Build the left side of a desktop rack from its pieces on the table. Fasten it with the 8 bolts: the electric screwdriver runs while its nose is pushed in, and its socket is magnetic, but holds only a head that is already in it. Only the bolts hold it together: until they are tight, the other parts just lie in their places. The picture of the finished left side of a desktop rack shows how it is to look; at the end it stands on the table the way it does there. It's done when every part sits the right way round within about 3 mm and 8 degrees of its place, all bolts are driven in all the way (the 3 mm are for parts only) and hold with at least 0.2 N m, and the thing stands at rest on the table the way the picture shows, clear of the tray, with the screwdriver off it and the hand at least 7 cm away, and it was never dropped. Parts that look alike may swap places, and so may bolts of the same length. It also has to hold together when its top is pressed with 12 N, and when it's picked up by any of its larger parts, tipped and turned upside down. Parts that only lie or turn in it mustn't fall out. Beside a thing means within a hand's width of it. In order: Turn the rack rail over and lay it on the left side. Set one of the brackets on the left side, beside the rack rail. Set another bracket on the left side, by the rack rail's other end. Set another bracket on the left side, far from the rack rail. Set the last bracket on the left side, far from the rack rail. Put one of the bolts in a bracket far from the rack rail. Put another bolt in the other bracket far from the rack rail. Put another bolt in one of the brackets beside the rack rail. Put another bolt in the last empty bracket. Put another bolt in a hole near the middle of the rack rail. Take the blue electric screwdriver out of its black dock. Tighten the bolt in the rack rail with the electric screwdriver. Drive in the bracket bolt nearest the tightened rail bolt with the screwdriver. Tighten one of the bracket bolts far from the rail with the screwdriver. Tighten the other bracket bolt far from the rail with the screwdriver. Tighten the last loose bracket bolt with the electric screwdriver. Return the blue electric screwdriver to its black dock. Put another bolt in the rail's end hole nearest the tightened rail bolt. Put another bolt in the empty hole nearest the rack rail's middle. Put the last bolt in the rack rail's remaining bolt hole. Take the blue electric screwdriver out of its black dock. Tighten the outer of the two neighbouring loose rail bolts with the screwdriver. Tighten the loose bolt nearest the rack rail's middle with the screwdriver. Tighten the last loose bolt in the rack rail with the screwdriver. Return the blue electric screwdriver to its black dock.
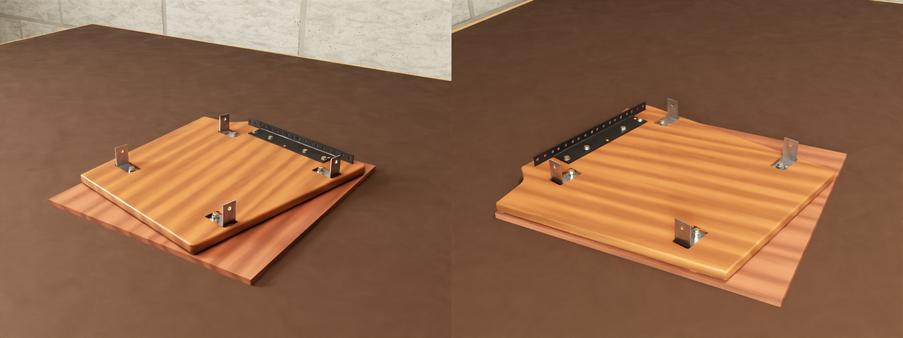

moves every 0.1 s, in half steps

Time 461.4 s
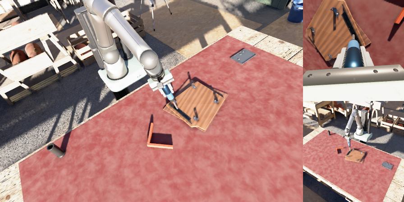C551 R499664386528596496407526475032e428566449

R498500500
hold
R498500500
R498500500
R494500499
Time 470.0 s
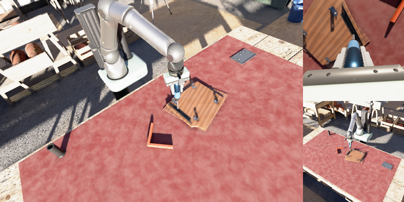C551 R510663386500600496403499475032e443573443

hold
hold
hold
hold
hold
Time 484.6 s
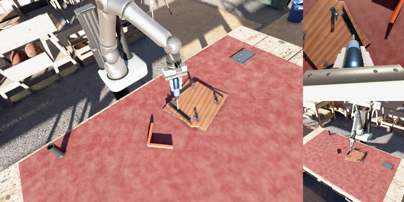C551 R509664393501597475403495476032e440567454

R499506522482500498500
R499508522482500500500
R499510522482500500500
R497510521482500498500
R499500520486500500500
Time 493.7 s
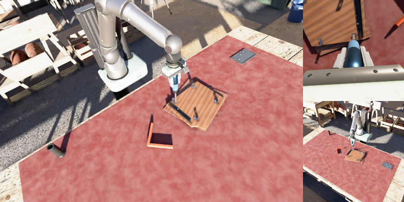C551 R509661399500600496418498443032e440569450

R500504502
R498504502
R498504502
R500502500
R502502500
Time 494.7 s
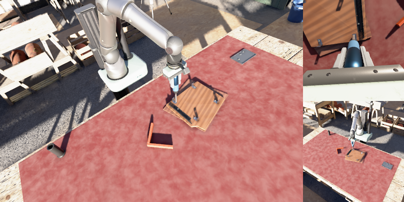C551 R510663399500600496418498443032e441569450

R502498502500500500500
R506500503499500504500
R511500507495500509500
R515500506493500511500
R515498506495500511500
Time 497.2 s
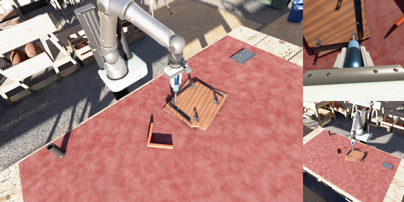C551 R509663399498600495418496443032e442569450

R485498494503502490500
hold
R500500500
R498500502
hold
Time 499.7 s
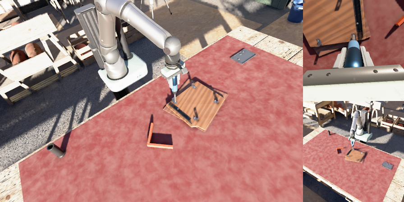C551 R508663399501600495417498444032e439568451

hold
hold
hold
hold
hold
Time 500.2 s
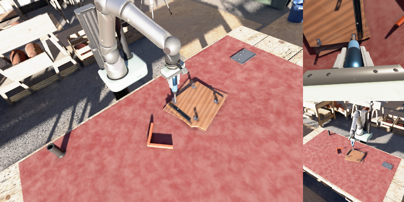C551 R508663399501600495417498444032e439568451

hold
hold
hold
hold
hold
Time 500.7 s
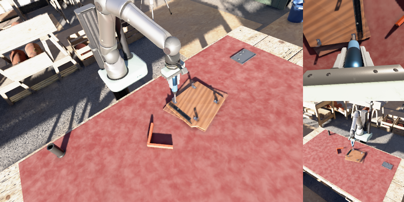C551 R508663399501600495417498444032e439568451

hold
hold
hold
hold
hold
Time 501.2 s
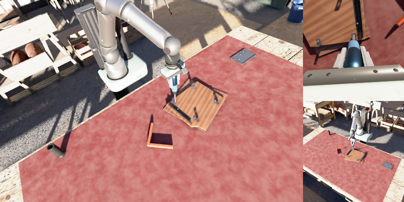C551 R508663399501600495417498444032e439568451

hold
hold
hold
hold
hold
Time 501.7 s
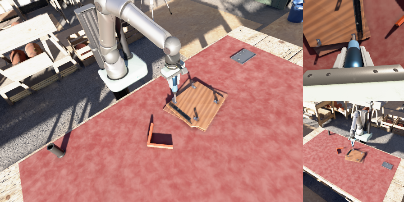C551 R508663399501600495417498444032e439568451

hold
hold
hold
hold
hold
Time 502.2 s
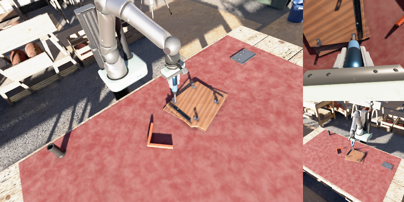C551 R508663399501600495417498444032e439568451

hold
hold
hold
hold
hold
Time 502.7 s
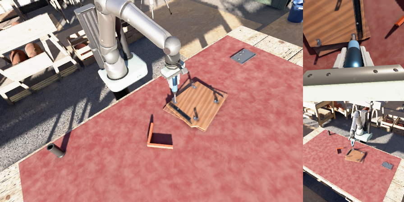C551 R508663399501600495417498444032e439568451

hold
hold
R500500500
hold
R502502498
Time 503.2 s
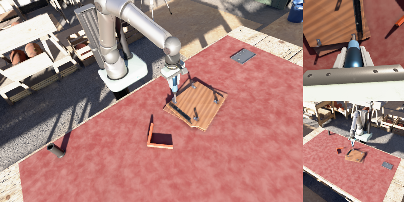C551 R508663399501600496417498444032e440568451

R502504498
R502506498500498500500
R502506500
R502506500
R502506500
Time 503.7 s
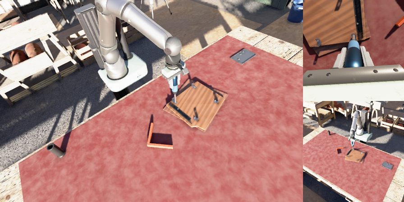C551 R508663399500600496418498443032e440569450

R502506498
hold
R500506500
R500508500
hold
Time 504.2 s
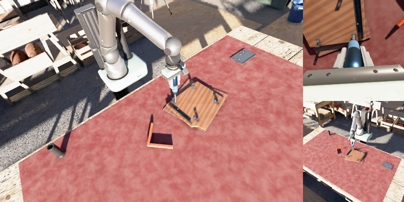C551 R509664399501600496418498443032e440569450

R502508498
hold
R500508500
R500508500
hold
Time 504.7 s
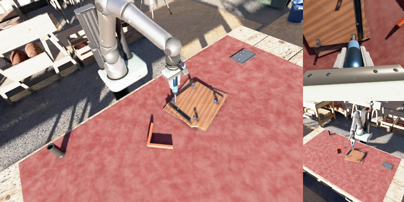C551 R509664399501600496418498443032e440569450

R502508500
hold
hold
R500508500
hold
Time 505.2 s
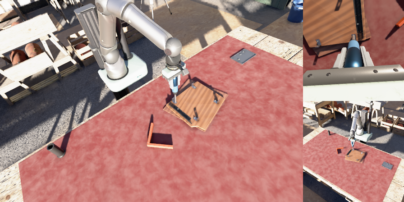C551 R509664399501600496418498443032e441569450

R500508500
hold
R500508498
hold
R500510498
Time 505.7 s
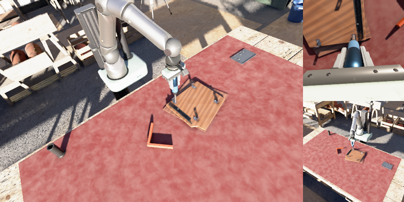C551 R509664399501600496418498443032e440569450

hold
R500510500
hold
hold
R500508500
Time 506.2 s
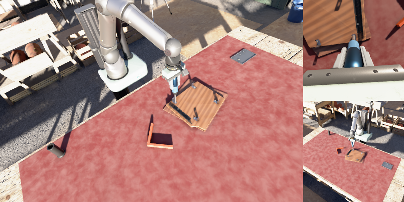C551 R509665399501600496418498443032e440569450

hold
hold
hold
hold
hold
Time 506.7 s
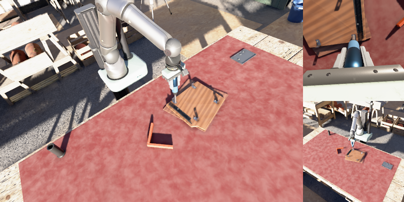C551 R509665399501600496418498443032e440569450

hold
hold
hold
hold
R500508500500502500500
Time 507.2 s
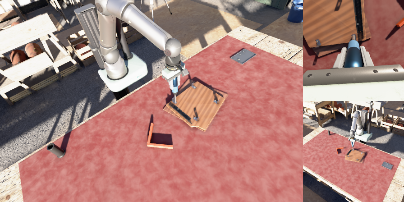C551 R509665399501600496418498443032e440569450

hold
hold
hold
hold
hold
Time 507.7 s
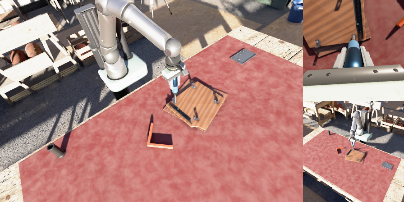C551 R509665399501600496418498443032e440569450

hold
hold
hold
hold
hold
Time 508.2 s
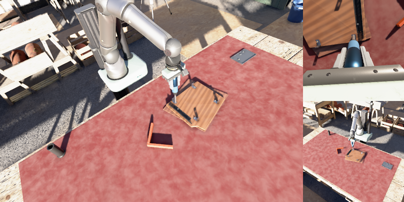C551 R509665399501600496418498443032e440569450

hold
hold
hold
hold
hold
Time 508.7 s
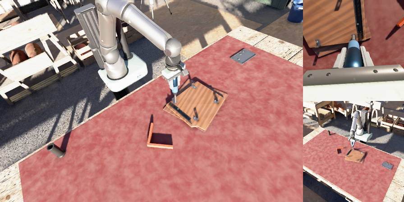C551 R509665399501600496418498443032e440569450

hold
hold
hold
hold
hold
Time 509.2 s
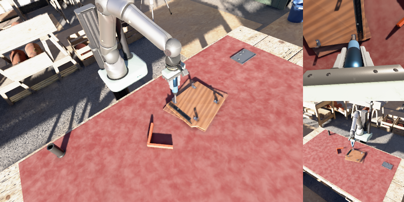C551 R509665399501600496418498443032e440569450

hold
hold
hold
hold
hold
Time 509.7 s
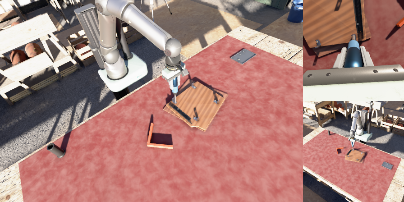C551 R509665399501600496418498443032e440569450

hold
hold
hold
hold
hold
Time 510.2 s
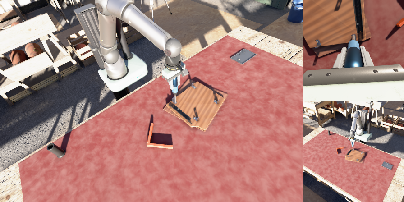C551 R509665399501600496418498443032e440569450

hold
hold
hold
hold
hold
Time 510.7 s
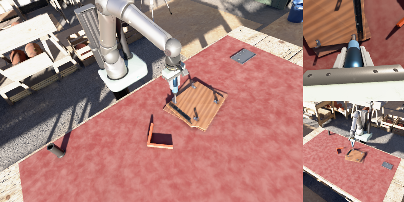C551 R509665399501600496418498443032e440569450

hold
hold
hold
hold
hold
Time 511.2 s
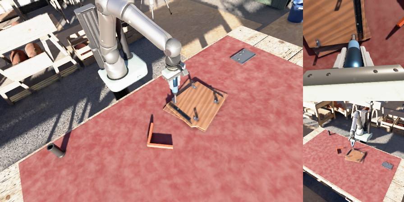C551 R509665399501600496418498443032e440569450

hold
hold
hold
hold
hold
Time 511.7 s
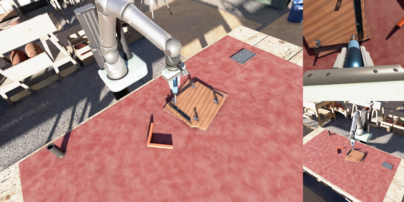C551 R509665399501600496418498443032e440569450

hold
hold
hold
hold
hold
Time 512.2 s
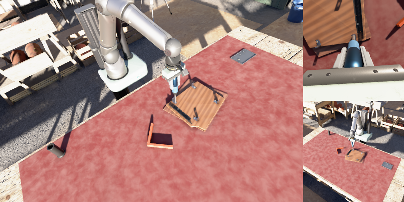C551 R509665399501600496418498443032e440569450

hold
hold
hold
R502508502
R507504505497500504500
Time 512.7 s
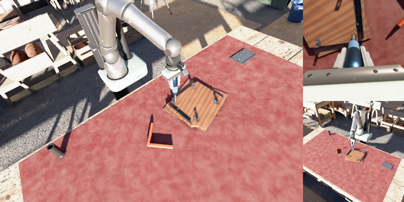C551 R509665399500600495418497443032e441569450

R513502508493500509500
R518502512492500513500
R518504512492500513500
R518504512492500513500
R518502512492500515500
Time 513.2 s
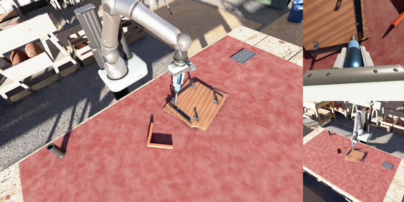C551 R513665402487598486419482444032e447571451

R518504512490500515500
R516504514490500515500
R516506512490500515500
R518506512490500515500
R518506512490500515500
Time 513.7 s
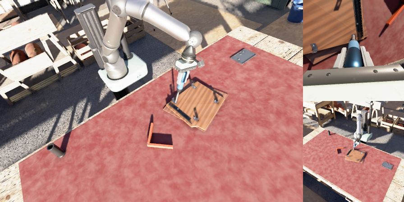C551 R518666405473593477423464447032e456575453

R515506510490500515500
R515500510492500513500
R513488510493500511500
R509468511
R509452511500500498500
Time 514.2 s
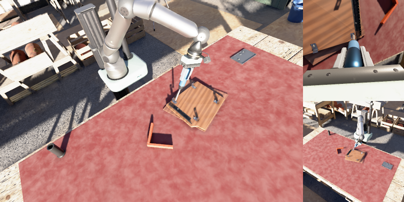C551 R522662408465589471427455450032e462579455

R527452521508500487500
R547464534517500476500
R560482543522500467500
R562496545524500465500
R557502539520500469500
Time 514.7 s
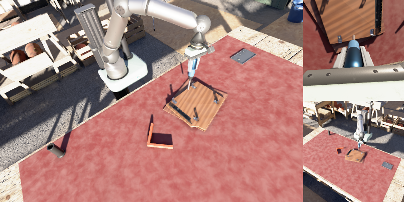C551 R535656418489599488419484444032e458576455

R546502530517500474500
R531502522512500482500
R518504514507500489500
R509504507
R502504502502500498500e497502490
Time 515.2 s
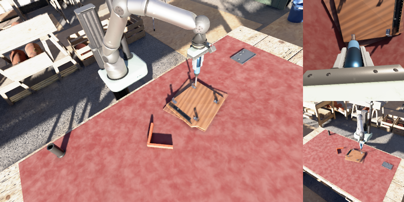C551 R542657423501600495418498443032e457576453

hold
hold
hold
hold
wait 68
R502502500504500503500
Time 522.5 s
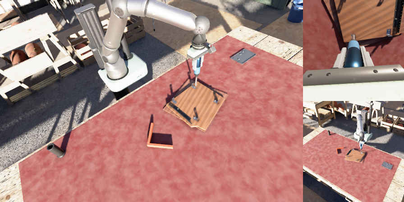C551 R542658423501600496418499443032e457576452

R502510498509500507500
R503514496511500507500
R501510496509500505500
R502508498504500503500
R502506500
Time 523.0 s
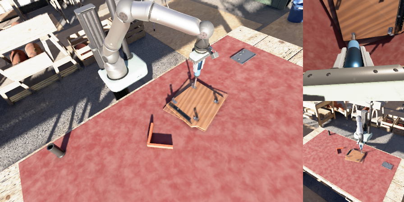C551 R543661422496600503418498443032e461580449

hold
hold
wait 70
R500500500
R500502500
R500504500
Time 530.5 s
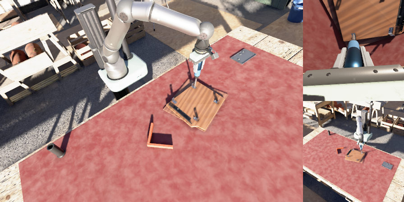C551 R543662422496600503418498443032e461580448

R498504500
hold
R498498500
R498498502
R498500502
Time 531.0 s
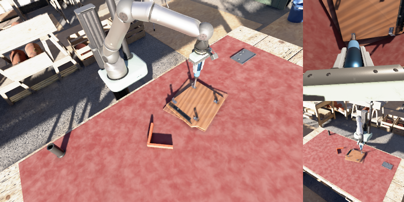C551 R542663422496600503418498443032e461580448

hold
R498498500
R493498505496500499500
R489498511491500493500
R488498516489500491500
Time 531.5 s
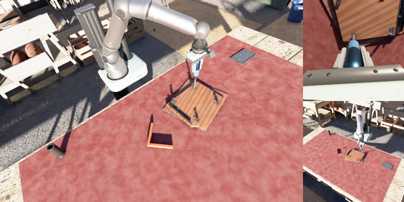C551 R541663424500600498418499443032e459578451

R488500516489500493500
R488500516489500493500
R488500516491500493500
R489500511491500495500
R490500513491500495500
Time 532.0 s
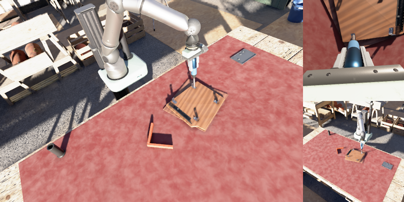C551 R538663427508599487417499444032e452572457

R490502513491500493500
R490502515491500493500
R492500513494500497500
R495500509496500499500
R497498506498500498500
